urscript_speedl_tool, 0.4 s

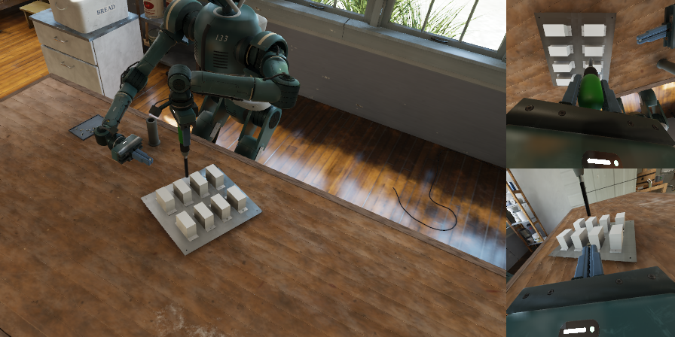R -314 1001 1087, 86 10 -50, -51 0 -86, 2. L -167 816 997, 0 100 0, -42 0 91, 35. Base. Camera 1091, 4 68 73, 100 -5 0

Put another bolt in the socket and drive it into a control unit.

speedl(in_tool([0.000, 0.000, 0.000, 0.00, 0.00, 0.00]), a=5) # right
rq_move(254) # right
speedl(in_tool([0.110, 0.191, -0.032, 0.00, 0.00, 0.00]), a=5) # left
rq_move(254) # left
set_base([0.000, 0.000, 0.000])
